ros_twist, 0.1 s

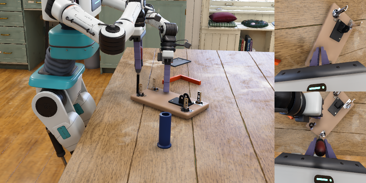R 350 -146 153, 5 -1 -100, -8 -100 0, 33. L 469 -124 39, 0 -31 -95, 0 -95 31, 9. Base. Camera 485 -1640 619, -9 93 -36, 100 10 1

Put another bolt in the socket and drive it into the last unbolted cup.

right_twist: {linear: {x: 0.000, y: 0.000, z: 0.000}, angular: {x: 0.00, y: 0.00, z: 0.00}}
right_gripper: {position: 0.000}
left_twist: {linear: {x: 0.000, y: 0.000, z: 0.000}, angular: {x: 0.00, y: 0.00, z: 0.00}}
left_gripper: {position: 0.010}
cmd_vel: {linear: {x: 0.000, y: 0.000}, angular: {z: 0.00}}
